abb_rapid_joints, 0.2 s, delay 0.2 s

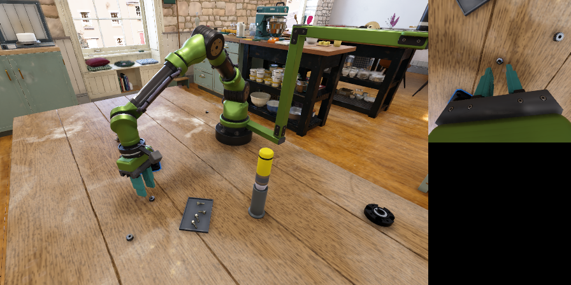R joints -26 44 -21 85 7 68 37, 470 125 41, -5 12 -99, 87 50 1, 30. Camera 601 621 494, -53 -67 -52, -79 61 1
MoveAbsJ [-25.8,44.5,-20.9,85.1,7.2,67.7,36.7], vmax, fine, tool0;
g_MoveTo 29.9;

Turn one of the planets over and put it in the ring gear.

MoveAbsJ [-31.4,43.3,-24.8,87.5,4.1,62.8,43.1], vmax, fine, tool0;
